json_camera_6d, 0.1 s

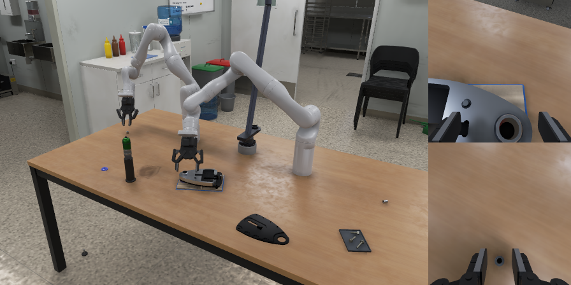R -521 -123 2122, -3 98 -18, -100 -2 4, 28. L -123 119 1612, -5 94 -33, -100 -3 8, 80. Camera 844, 0 -91 -42
{"right": {"position": [-0.521, -0.123, 2.122], "rotation": [-0.035, -0.178, -0.983, -0.999, -0.019, 0.039], "gripper": 0.028}, "left": {"position": [-0.123, 0.119, 1.612], "rotation": [-0.061, -0.334, -0.941, -0.997, -0.030, 0.075], "gripper": 0.080}}

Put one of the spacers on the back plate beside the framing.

{"right": {"position": [-0.521, -0.123, 2.122], "rotation": [-0.035, -0.178, -0.983, -0.999, -0.019, 0.039], "gripper": 0.028}, "left": {"position": [-0.123, 0.103, 1.604], "rotation": [-0.061, -0.334, -0.941, -0.997, -0.031, 0.075], "gripper": 0.080}}
